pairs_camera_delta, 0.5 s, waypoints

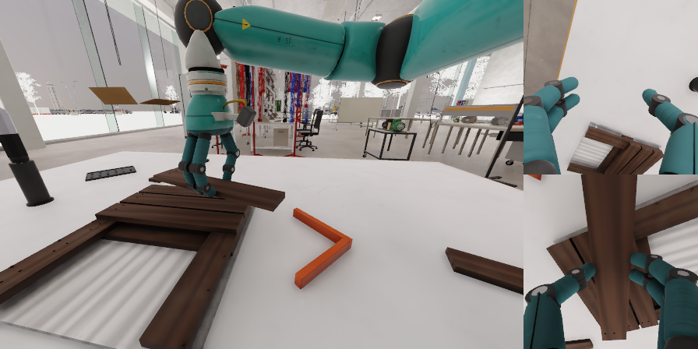R -83 13 327, 0 94 34, -46 31 -83, 40, tips 0 -27 144, 12 30 146, -12 30 146. L -576 6 163, 0 94 34, -23 -33 91, 79, tips 0 49 145, 12 -48 147, -12 -48 146. Base. Head -30 20. Camera 230, 0 -94 -34

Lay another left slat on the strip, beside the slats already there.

R: position x=-98 y=+25 z=-75 rotation rx=+0.1 ry=-10.3 rz=-3.3 grip=-15 thumb thumb_x=+0 thumb_y=+28 thumb_z=-11 index index_x=+0 index_y=-26 index_z=-7 middle middle_x=+0 middle_y=-24 middle_z=-7 | L: position x=+0 y=+0 z=+0 grip=+1 thumb thumb_x=+0 thumb_y=+0 thumb_z=+0 index index_x=+0 index_y=+0 index_z=+0 middle middle_x=+0 middle_y=+0 middle_z=+0 | base forward=+0 left=+0 turn_left=+0.0
